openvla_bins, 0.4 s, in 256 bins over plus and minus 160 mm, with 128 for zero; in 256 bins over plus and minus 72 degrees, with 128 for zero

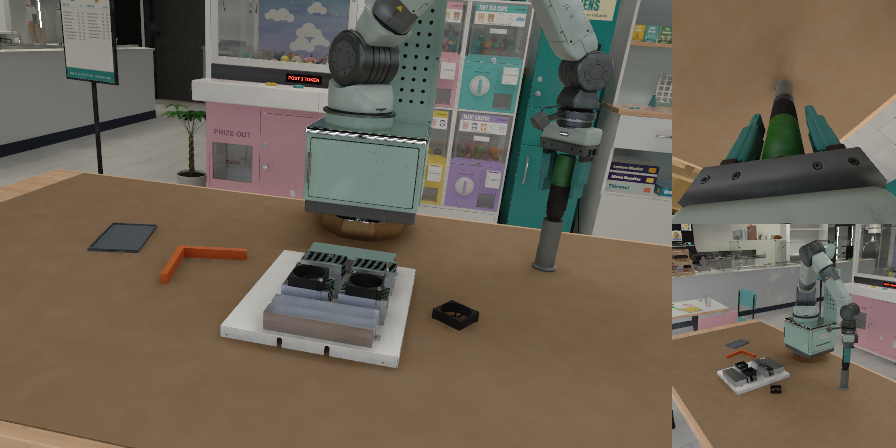R 442 -71 1072, -7 94 33, -57 -31 76, 58. Camera 428, 7 -94 -33

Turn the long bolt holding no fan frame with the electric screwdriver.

130 88 113 128 128 128 157
